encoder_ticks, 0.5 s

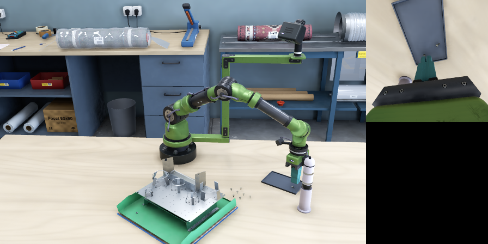R joints -55 53 18 68 -36 73 -2, 231 493 41, 0 0 -100, -83 56 0, 2. Camera 1553 246 907, -90 -13 -42, -12 99 -4
1422,2649,2252,2820,1634,2874,2024,2

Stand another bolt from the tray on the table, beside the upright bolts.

1426,2624,2245,2894,1658,2812,2111,15
